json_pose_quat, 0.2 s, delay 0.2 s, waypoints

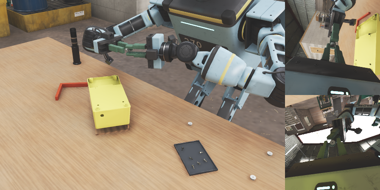R 534 -51 291, 0 100 8, -100 0 0, 28. L 537 -25 294, 42 -90 -9, -1 9 -100, 15. Base. Camera 1160 668 656, -61 -61 -51, -71 70 0
{"right": {"position": [0.534, -0.051, 0.291], "rotation": [0.521, -0.480, 0.479, 0.519], "gripper": 0.028}, "left": {"position": [0.537, -0.025, 0.294], "rotation": [0.157, -0.149, 0.723, -0.656], "gripper": 0.015}, "base": [0.000, 0.000, 0.000]}

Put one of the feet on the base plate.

{"right": {"position": [0.534, -0.063, 0.294]}, "left": {"position": [0.538, -0.014, 0.291], "rotation": [0.171, -0.139, 0.738, -0.637], "gripper": 0.011}}
